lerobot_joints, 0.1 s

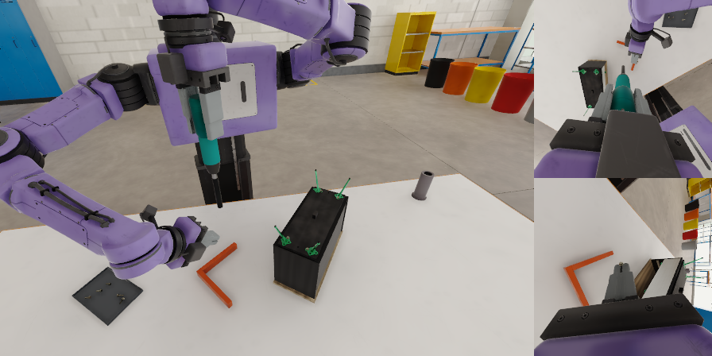R joints 73 51 85 97 -25 -88 32, 392 -111 890, -51 58 -64, -23 62 75, 2. L joints 110 3 101 77 -24 -133 71, 430 -79 1182, 1 -1 -100, -84 -55 0, 36. Torso joints 771. Base. Camera 824 -102 1334, -79 25 -56, 33 94 -4
{"right_j1.pos": 73.3, "right_j2.pos": 50.7, "right_j3.pos": 84.7, "right_j4.pos": 97.2, "right_j5.pos": -25.0, "right_j6.pos": -88.4, "right_j7.pos": 31.5, "right_grip.pos": 2, "left_j1.pos": 110.4, "left_j2.pos": 2.8, "left_j3.pos": 100.8, "left_j4.pos": 77.4, "left_j5.pos": -23.6, "left_j6.pos": -132.5, "left_j7.pos": 71.1, "left_grip.pos": 39, "t1.pos": 771.2, "forward.pos": 0.0, "left.pos": 0.0, "turn_left.pos": 0.0}

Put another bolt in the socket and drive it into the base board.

{"right_j1.pos": 75.2, "right_j2.pos": 50.2, "right_j3.pos": 82.6, "right_j4.pos": 95.1, "right_j5.pos": -17.1, "right_j6.pos": -87.1, "right_j7.pos": 46.7, "right_grip.pos": 0, "left_j1.pos": 110.5, "left_j2.pos": 2.8, "left_j3.pos": 100.9, "left_j4.pos": 77.5, "left_j5.pos": -23.5, "left_j6.pos": -132.6, "left_j7.pos": 71.2, "left_grip.pos": 0, "t1.pos": 771.8, "forward.pos": 0.0, "left.pos": 0.0, "turn_left.pos": 0.0}
